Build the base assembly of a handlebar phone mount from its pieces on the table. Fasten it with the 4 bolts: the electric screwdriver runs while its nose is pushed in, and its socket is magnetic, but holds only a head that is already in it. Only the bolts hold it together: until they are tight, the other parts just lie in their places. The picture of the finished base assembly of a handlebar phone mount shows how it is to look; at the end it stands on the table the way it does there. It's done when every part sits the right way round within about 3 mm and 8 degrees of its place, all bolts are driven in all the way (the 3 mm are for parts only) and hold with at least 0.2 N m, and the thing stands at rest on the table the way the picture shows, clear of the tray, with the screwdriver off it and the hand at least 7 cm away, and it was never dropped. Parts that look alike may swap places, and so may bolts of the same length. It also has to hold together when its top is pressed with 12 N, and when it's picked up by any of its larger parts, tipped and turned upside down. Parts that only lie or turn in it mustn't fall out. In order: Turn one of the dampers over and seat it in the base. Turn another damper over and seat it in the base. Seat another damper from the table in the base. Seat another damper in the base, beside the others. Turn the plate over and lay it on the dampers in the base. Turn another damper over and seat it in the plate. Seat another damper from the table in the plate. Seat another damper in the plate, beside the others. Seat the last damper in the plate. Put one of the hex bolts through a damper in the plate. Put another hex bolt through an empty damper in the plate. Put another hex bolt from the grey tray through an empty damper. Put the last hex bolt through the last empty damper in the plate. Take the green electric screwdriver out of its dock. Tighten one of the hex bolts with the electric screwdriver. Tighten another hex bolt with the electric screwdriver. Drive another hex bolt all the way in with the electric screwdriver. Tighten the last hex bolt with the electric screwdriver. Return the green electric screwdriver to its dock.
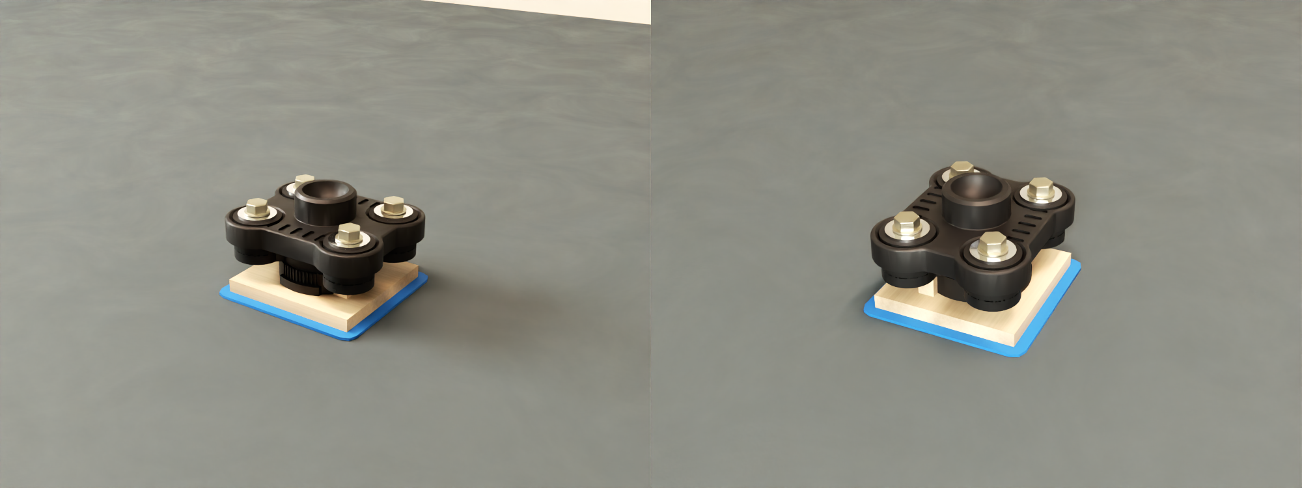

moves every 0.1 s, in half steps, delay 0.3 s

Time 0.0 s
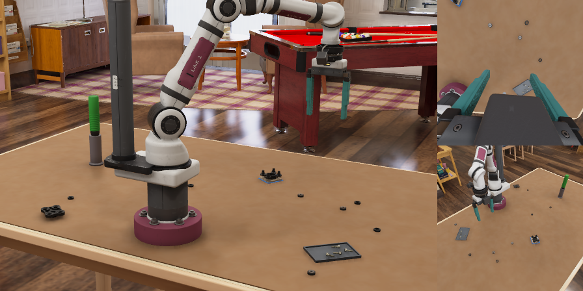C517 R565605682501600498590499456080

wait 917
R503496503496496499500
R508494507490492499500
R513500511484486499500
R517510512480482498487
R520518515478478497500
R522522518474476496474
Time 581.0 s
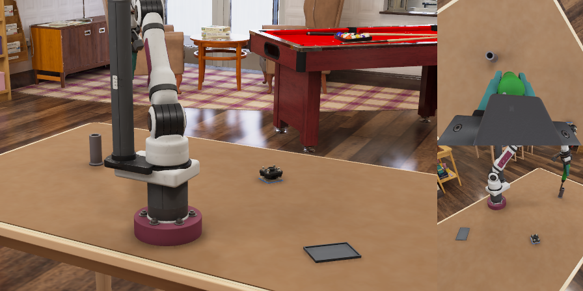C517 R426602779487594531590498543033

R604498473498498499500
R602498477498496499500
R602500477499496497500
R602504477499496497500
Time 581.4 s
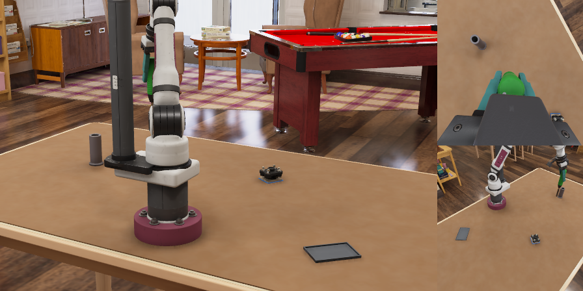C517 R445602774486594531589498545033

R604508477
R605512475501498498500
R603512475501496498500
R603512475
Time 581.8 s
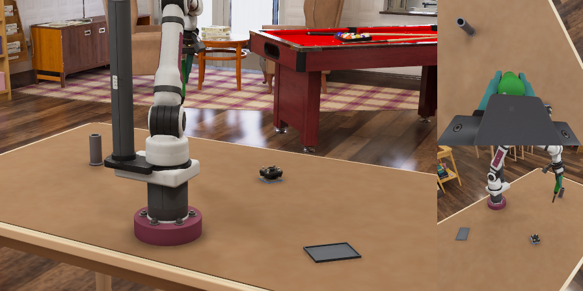C517 R467602769485594529588499548033

R603514475499498497500
R601516474499496497500
R597520473
R597524473501498498500
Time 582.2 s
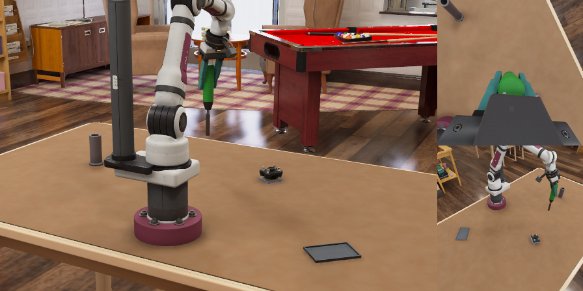C517 R491605764484594529586499551033

R597528473501496498500
R593530474
R583536477499498497500
R569542481
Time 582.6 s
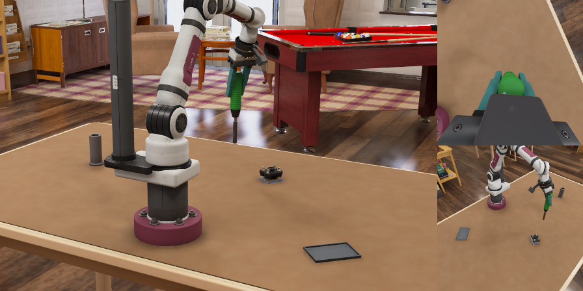C517 R509610759483594529585499553033

R551544487
R532542492501498498500
R516534497
R507522498500500500500
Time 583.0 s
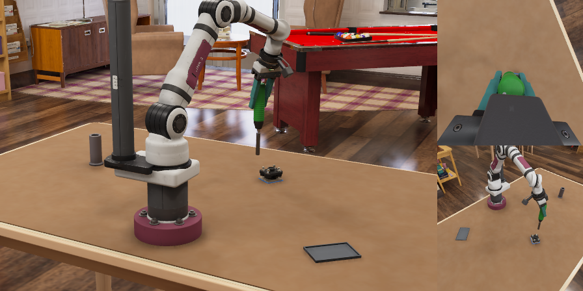C517 R525618754483594528584499554033

R503510499
hold
R500498500
hold
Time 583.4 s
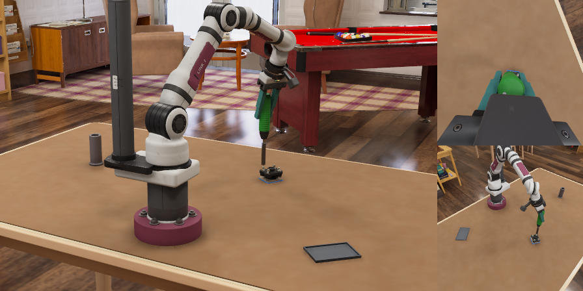C517 R528625754483594529583498555033

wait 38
R500502500
R499508502
R499508502
R500508500
R501508498
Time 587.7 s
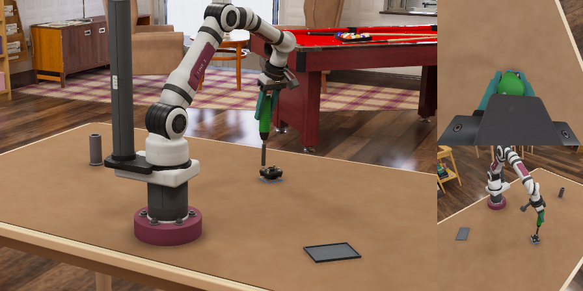C517 R528626754483594529583498555033

R501510498
R500510500
R500512500
hold
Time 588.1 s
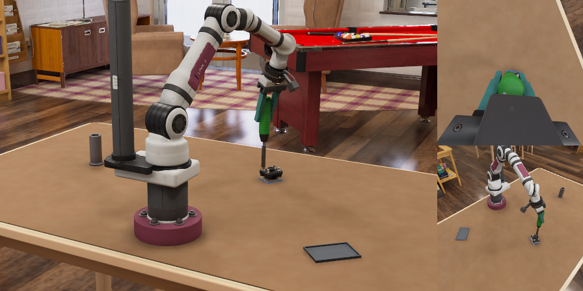C517 R528627754483594529584498555033

R500512500
R500512500
R500510500
R500512500
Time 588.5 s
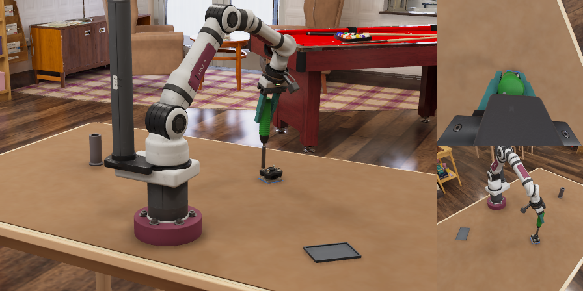C517 R528628754483594529584498555033

R500514500
hold
hold
R498514499
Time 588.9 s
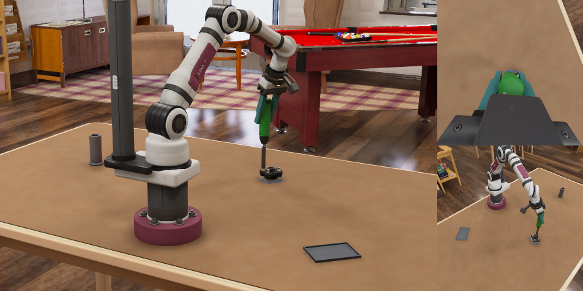C517 R528628754483594529584498555033

R498516499
hold
hold
hold
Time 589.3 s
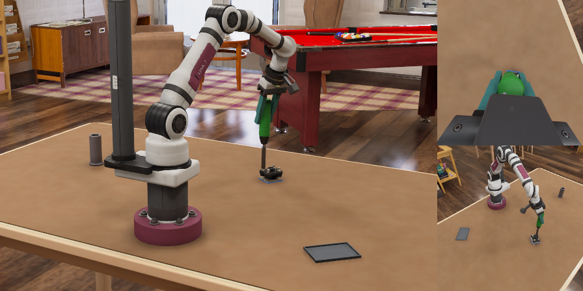C517 R528629754483594529584498555033

hold
hold
hold
R500516500
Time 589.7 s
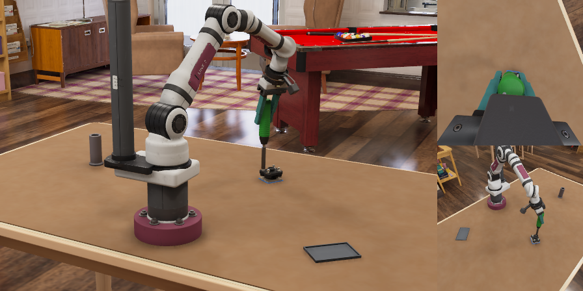C517 R528629754483594529584498555033

hold
hold
hold
hold
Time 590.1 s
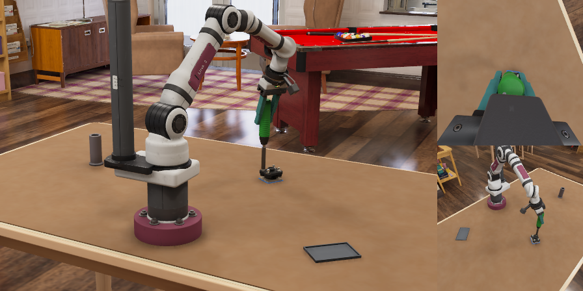C517 R529629754483594529583498555033

hold
R500516500
hold
hold
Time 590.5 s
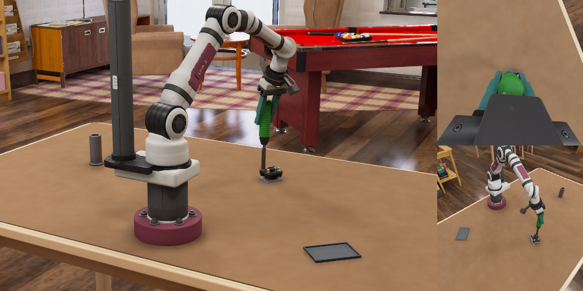C517 R529629754483594529583498555033

hold
hold
hold
R498516499
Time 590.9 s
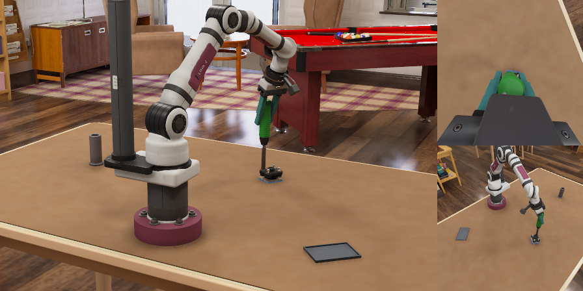C517 R529629754483594529583499555033

hold
hold
R499514502
hold
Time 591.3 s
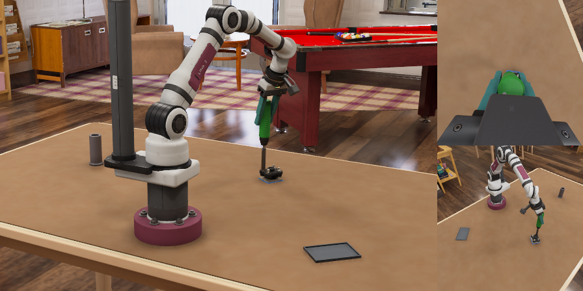C517 R528629754483594529584498555033

R500514500
R500516500
hold
hold
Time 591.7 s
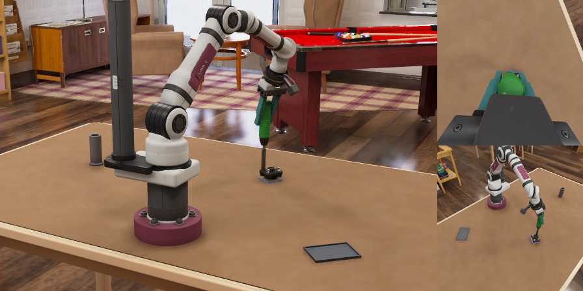C517 R528630754483594528583499555033

hold
hold
hold
hold
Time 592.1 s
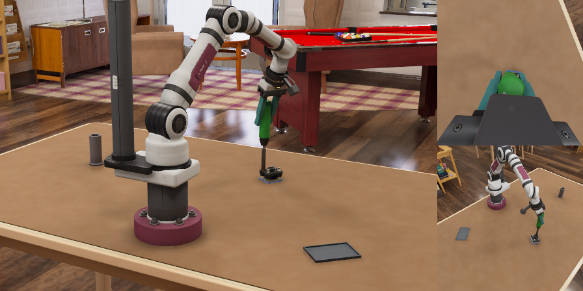C517 R529630754483594529584499555033

hold
hold
hold
hold
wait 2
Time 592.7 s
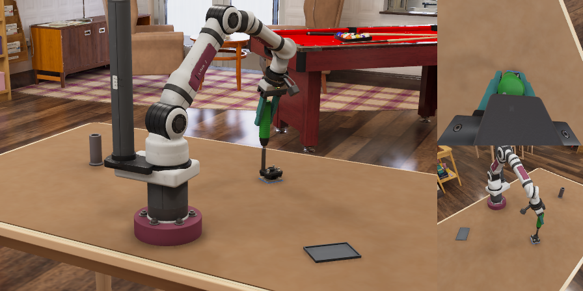C517 R529630754483594529583499555033

hold
hold
hold
hold
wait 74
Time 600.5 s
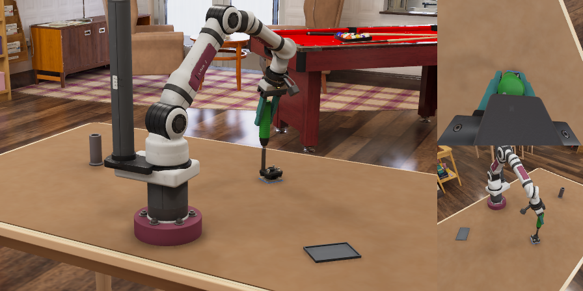C517 R529630754483594529584499555033

hold
hold
hold
hold
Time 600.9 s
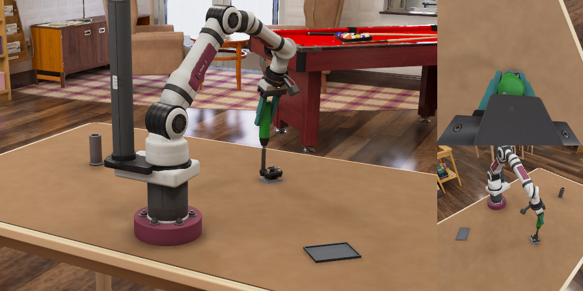C517 R529630754483594529584499555033

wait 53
R500514494504498499500
R505512478516492503500
R510512463527488509500
R513514454530490510500
R514516452527496507500
R513520454525500506500
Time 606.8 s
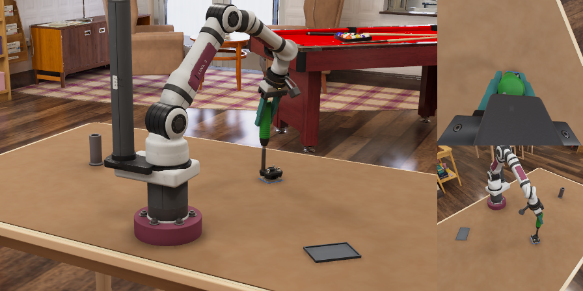C517 R529630752481592534582496557032

R514520456523500507500
R514518458521500507500
R511516466515500505500
R504512480504500501500
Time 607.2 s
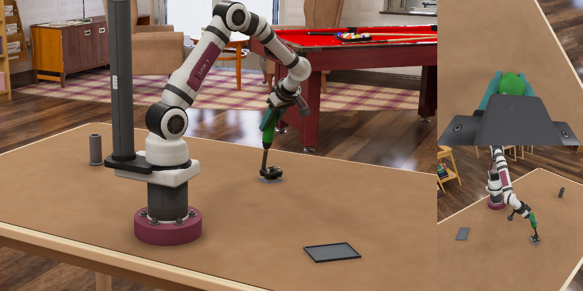C517 R532631742472578556581488558032

R501508492
R499508496
hold
hold
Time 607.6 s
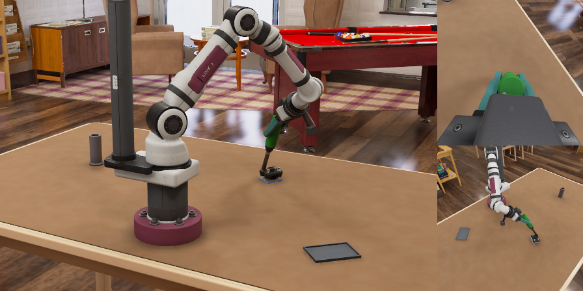C517 R534632736468566568582483555032

hold
hold
hold
hold
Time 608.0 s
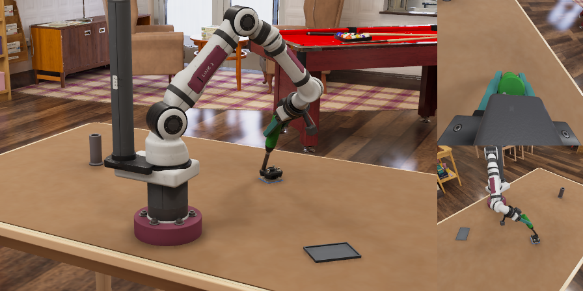C517 R534632736468566568582483555032

hold
hold
hold
hold
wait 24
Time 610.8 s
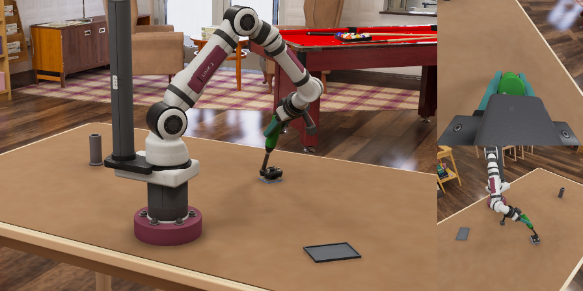C517 R534632736468566568582483555032

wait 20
R501504492
R501500490
R501486498485500495500
R498472512479500493500
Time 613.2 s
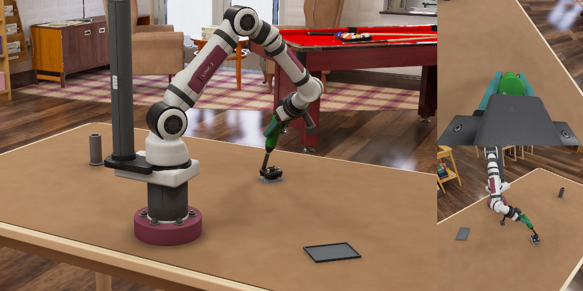C517 R534632736468566568582483555032

R500472525481500494500
R504478533485502495500
R507484538485504495500
R507486538485504495500
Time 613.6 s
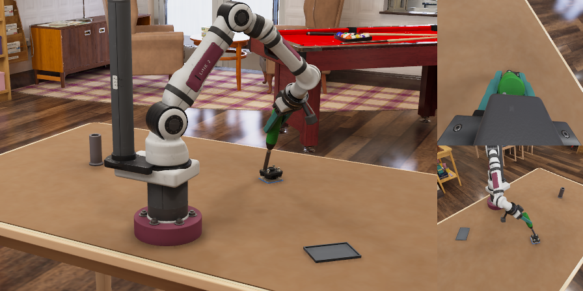C517 R534629737471574560581486557032

R505490535483504494500
R505492535483504494500
R507494538483502494500
R507496538483502494500
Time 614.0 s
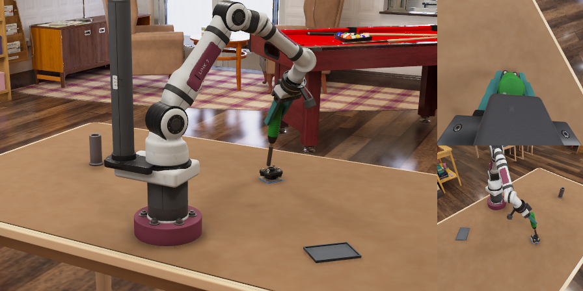C517 R535626745475583550582491557032

R506498540481504494500
R504500539481504494500
R503502530485504495500
R501500517493502496500
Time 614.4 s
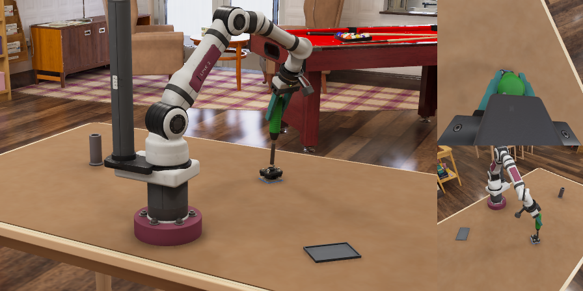C517 R537625753479590537582496556032

hold
R499498502500500500500
R500498500
hold
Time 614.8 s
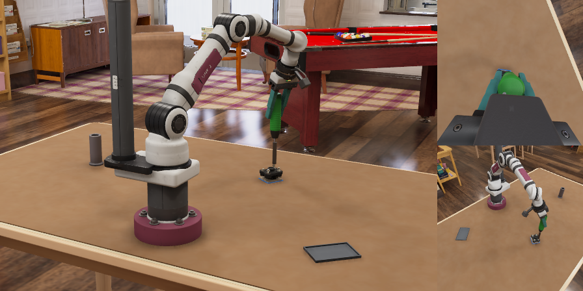C517 R537625759483594529583498555032

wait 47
R499504502
R499510502
R499510502
R500508500
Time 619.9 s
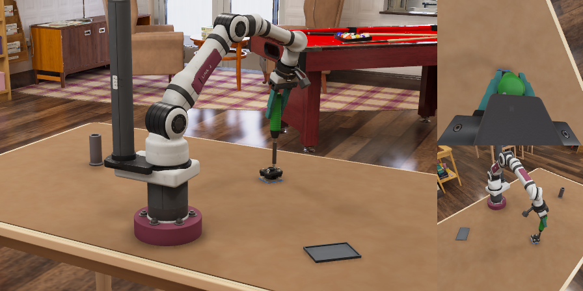C517 R537625759483594529584498555032

R500510500
R500510500
R498510499
R500512500
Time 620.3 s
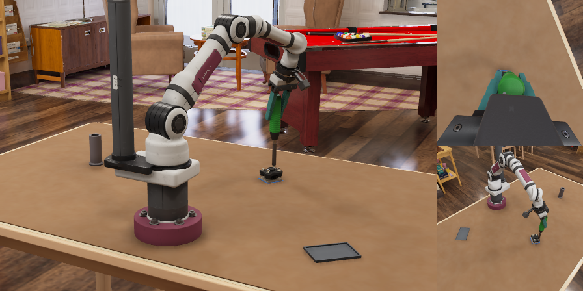C517 R537627759483594529584498555032

R501512498498500499500
R500510500
R500510500
R500512500
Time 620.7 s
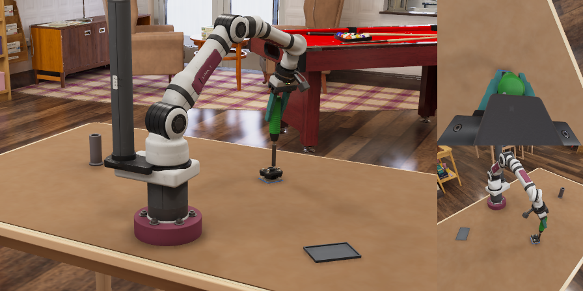C517 R537628759483594529584498555032

R500514500
hold
hold
R501514498
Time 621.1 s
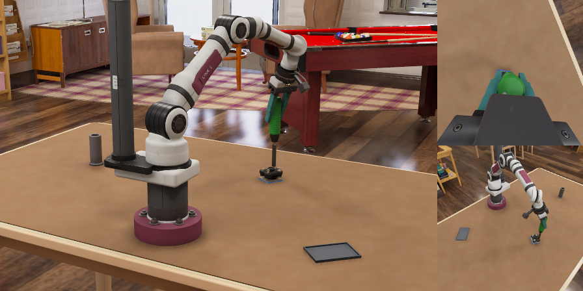C517 R537628759483594529584498555032

hold
R500514500
hold
R498516499
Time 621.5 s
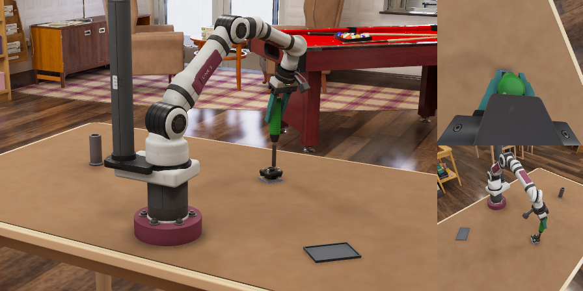C517 R537629759483594529584498555032

hold
hold
R500514500
hold
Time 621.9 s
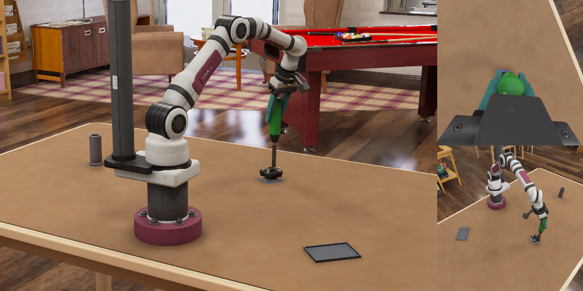C517 R537629759483594529584498555032

hold
R500514500
hold
R501516498
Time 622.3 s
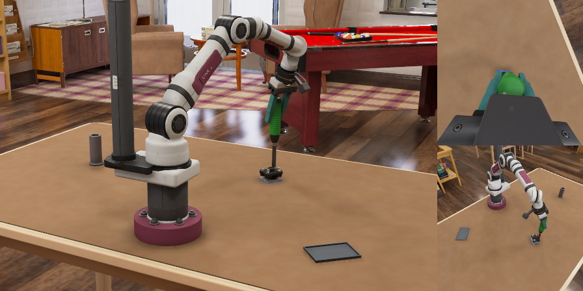C517 R537629759483594529584498555032

hold
R498514499
R498514499
hold
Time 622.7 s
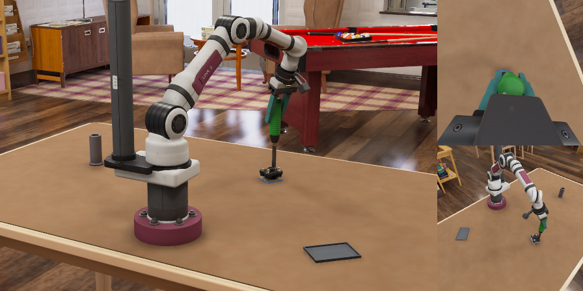C517 R537629759483594529584498555032

R500516500
hold
hold
hold
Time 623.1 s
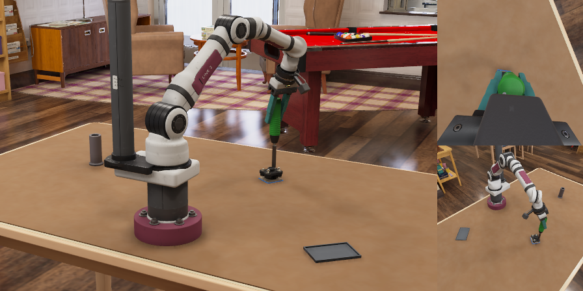C517 R537629759483594529584498555032

hold
hold
R500516500
hold
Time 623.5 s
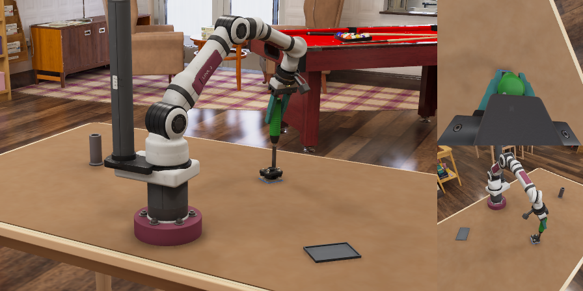C517 R537629759483594529584498555032

hold
hold
hold
hold
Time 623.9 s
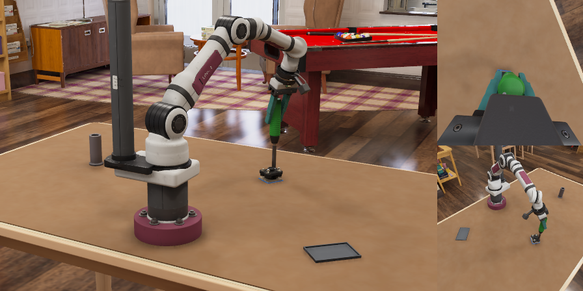C517 R537630759483594529584499555032

R498516499
hold
hold
hold
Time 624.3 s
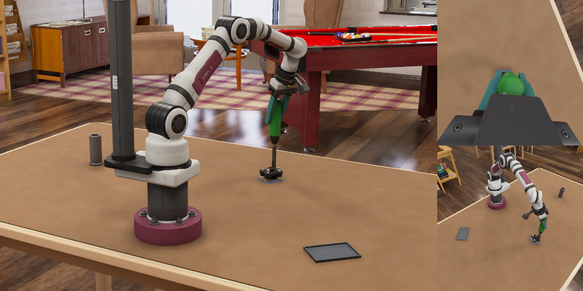C517 R537630759483594529584499555032

hold
hold
hold
hold
